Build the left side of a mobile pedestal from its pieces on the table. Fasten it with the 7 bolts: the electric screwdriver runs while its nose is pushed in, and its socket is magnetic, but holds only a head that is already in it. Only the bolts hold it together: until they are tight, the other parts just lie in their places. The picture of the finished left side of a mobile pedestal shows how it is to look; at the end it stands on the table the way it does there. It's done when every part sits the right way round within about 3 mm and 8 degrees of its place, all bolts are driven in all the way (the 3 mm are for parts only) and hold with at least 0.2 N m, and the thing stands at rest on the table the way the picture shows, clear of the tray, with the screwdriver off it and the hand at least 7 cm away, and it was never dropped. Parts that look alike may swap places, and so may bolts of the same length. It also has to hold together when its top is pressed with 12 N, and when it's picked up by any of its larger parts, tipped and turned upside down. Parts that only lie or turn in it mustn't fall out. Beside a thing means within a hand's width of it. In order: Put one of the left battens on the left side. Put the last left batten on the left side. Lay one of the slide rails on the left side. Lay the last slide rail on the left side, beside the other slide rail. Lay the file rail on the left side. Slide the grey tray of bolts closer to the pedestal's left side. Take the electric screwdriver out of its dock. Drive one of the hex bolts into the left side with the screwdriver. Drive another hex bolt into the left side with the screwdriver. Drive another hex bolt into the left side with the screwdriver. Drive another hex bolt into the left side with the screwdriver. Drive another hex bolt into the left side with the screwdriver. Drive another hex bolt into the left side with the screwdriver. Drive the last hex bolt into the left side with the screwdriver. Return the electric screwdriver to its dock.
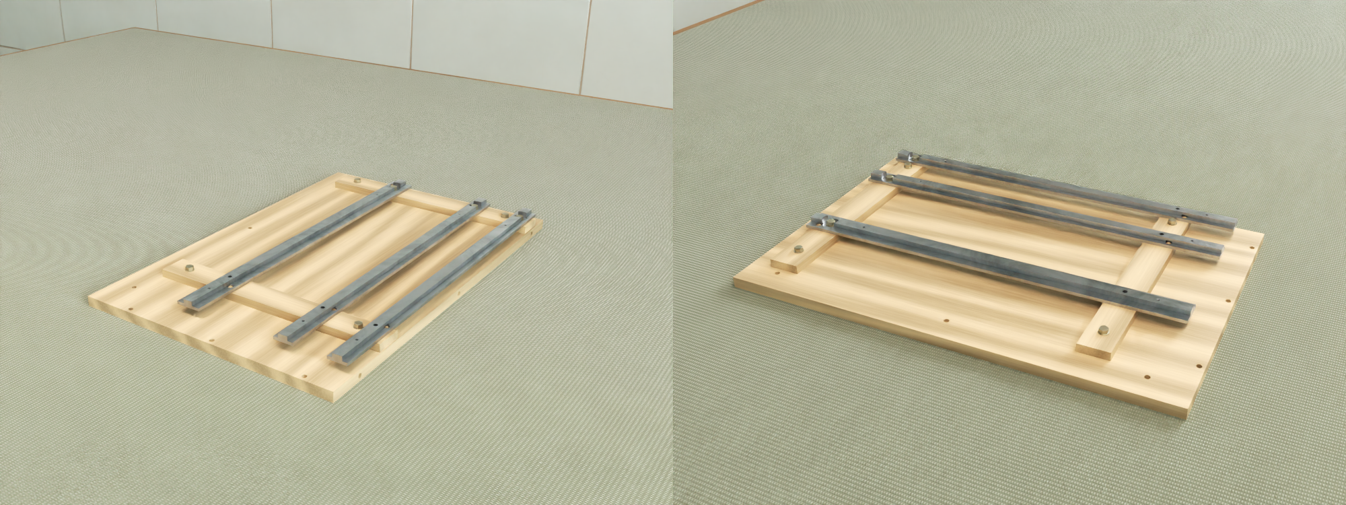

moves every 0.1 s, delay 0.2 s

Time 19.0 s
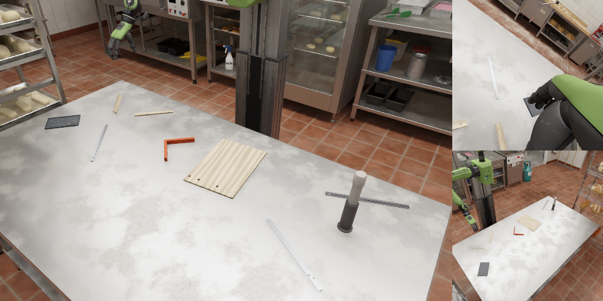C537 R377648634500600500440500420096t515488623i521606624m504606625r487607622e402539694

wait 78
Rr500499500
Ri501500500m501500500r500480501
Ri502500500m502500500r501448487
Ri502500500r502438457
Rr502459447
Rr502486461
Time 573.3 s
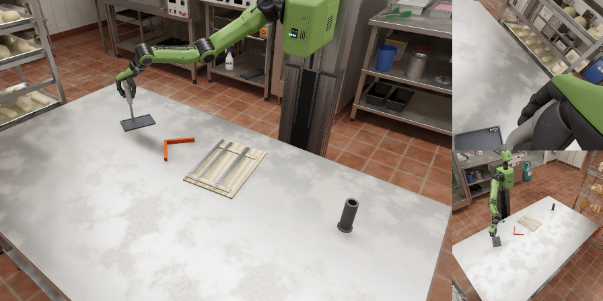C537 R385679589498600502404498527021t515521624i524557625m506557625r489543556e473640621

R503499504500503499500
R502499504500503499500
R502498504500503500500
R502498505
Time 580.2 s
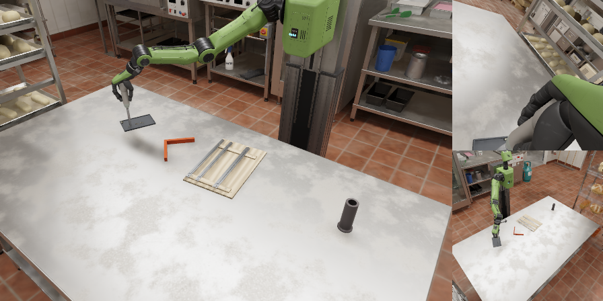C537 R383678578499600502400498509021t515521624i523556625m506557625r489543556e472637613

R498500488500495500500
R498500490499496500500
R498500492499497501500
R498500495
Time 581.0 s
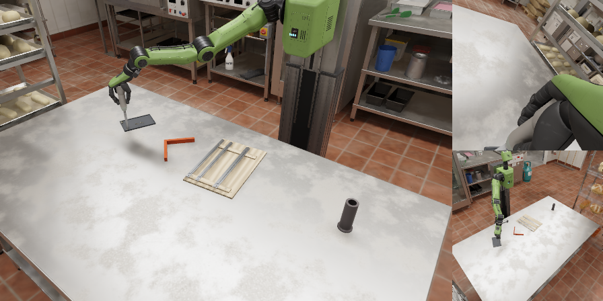C537 R382678572499600502400499500021t515521624i523556625m506557625r489543556e472633608

R497490502
R494488505499501500500
R492488507
R493490505500501500500
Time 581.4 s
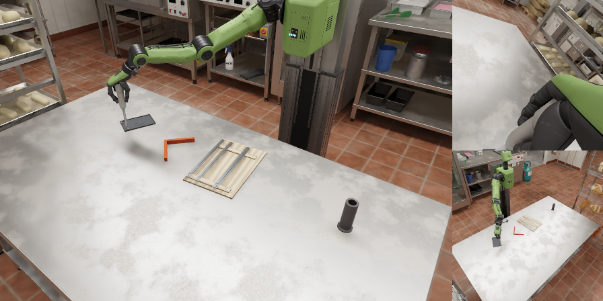C537 R380675573498600502400498501021t515521624i523557625m506557625r489543556e471632608

hold
R500497500500500501500
hold
R501499500
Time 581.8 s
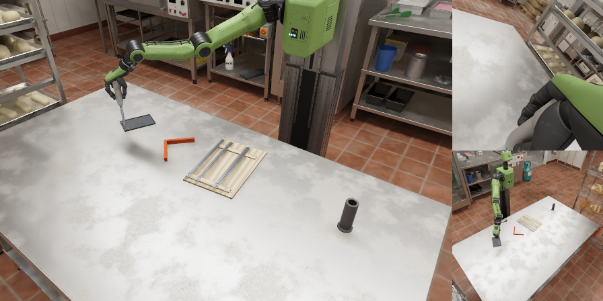C537 R378673574498600502400498501021t515521624i523557625m506557625r489543556e470629608

hold
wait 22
R500495500
R500490500
R501483500
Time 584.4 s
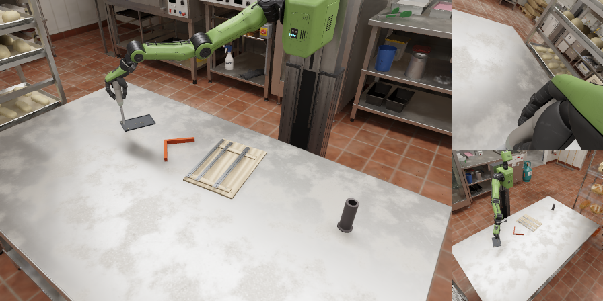C537 R379673574498600502400498501021t515521624i523557625m506557625r489543556e470630608

R501478499
R501477500
R501479501
R501485501
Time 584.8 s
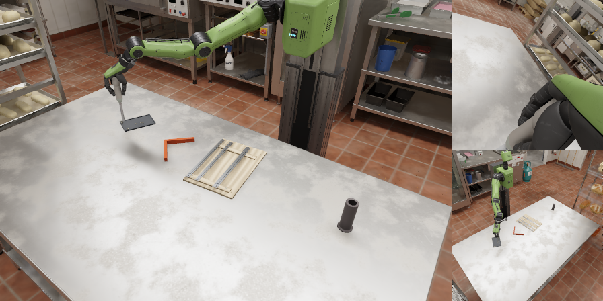C537 R378666574498600502400498502021t515521624i523557625m506557625r489543556e469628608

R501492500
R501498500500500499500
hold
hold
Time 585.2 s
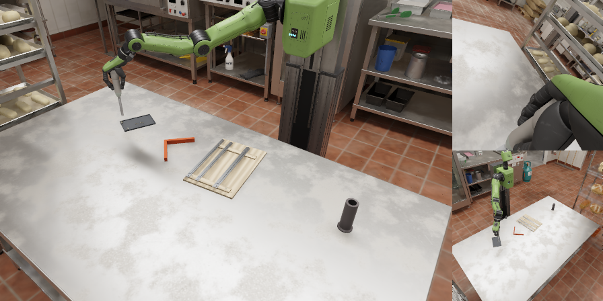C537 R379661574498600502400498502021t515521624i523557625m506557625r489543556e468627608

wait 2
B500500499
R500498504500501500500 B500500490
R496498516501503501500 B500500474
R490498534502506501500 B500500457
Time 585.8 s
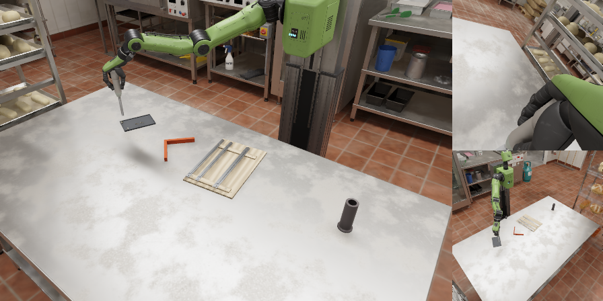C537 R379662575498600502400498502021t515521624i524557625m506557625r489543556e468627609

R489499543502508500500 B500500450
R493498533501506499500 B500500456
R500498505500501500500 B500500473
R505497472499495501500
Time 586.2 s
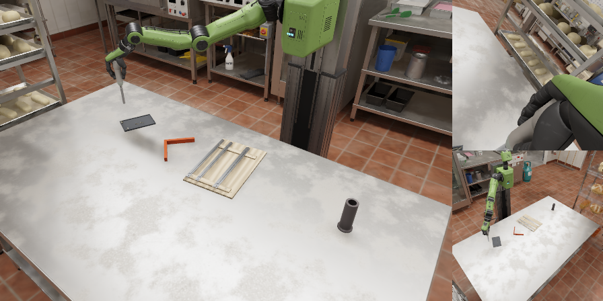C537 R373662614499600505403498523021t515521624i524557625m506557625r489543556e467625631

R508498455498492501500
R507499461498493500500
R504499479499496500500
R501498493499498500500
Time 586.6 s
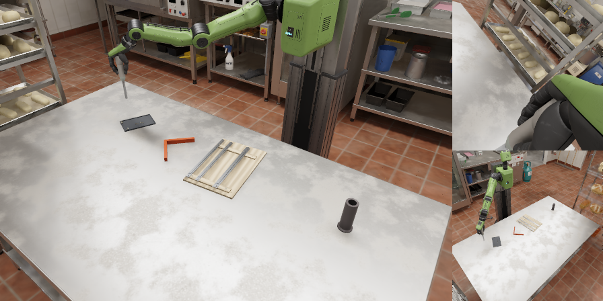C537 R374661610498600503402498519021t515521624i524557625m506557625r489543556e468627628

hold
hold
hold
hold
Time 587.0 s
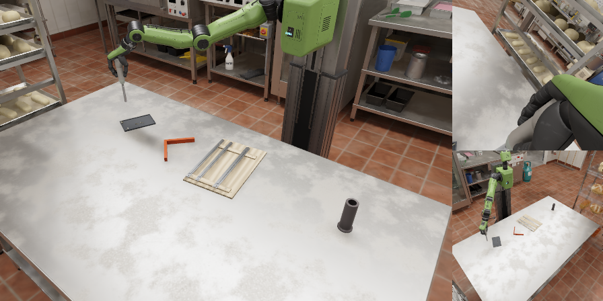C537 R374662607498600502401498517021t515521624i524557625m506557625r489543556e468627627

R501499500
hold
hold
R500498500
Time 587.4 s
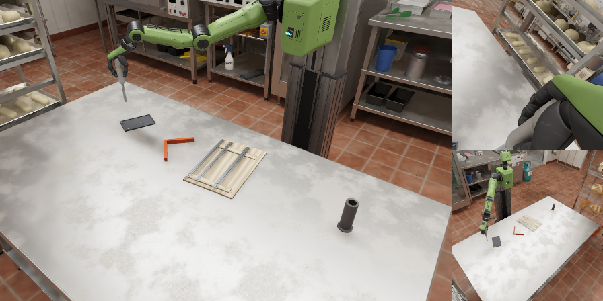C537 R375662606498600502401498517021t515521624i524557625m506557625r489543556e468627626

hold
R501498500
R502501499499502501500
R502502498498503502500
R503502497497503502500
